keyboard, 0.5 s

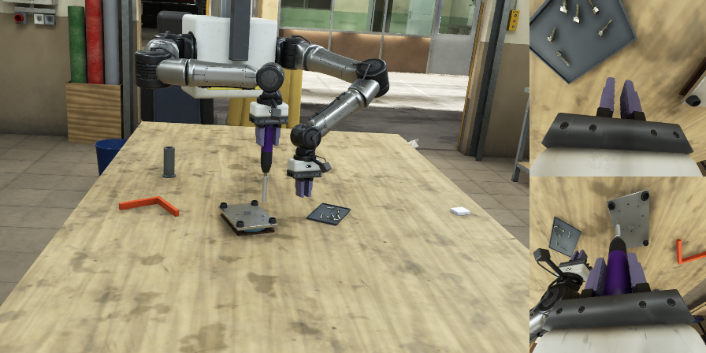R 30 379 1500, 1 100 0, -94 1 -35, 32. L 155 573 1637, 3 99 -13, -92 -2 -39, 13. Base. Camera 633, 2 31 95, 100 -6 0

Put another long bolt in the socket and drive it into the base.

R> x32 L> d63 f7 w28 i14 q26 j11
